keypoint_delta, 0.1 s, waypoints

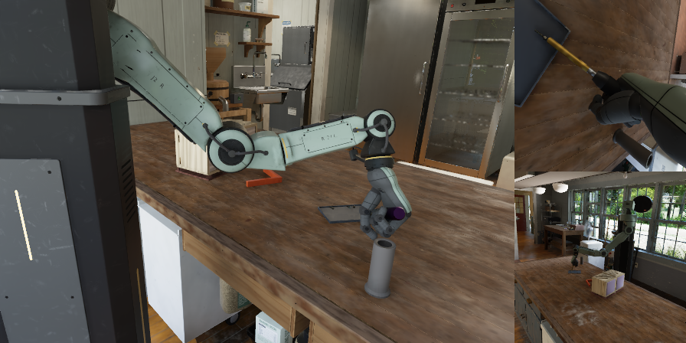R 262 397 702, -53 77 -36, 85 49 -19, 0, tips 44 76 123, 27 50 77, 7 48 77, -14 45 71. Base. Camera 425, 1 32 95, 100 -2 0

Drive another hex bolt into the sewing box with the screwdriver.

R499500513501500500501500500t499503498i501507492m500505496r500501498
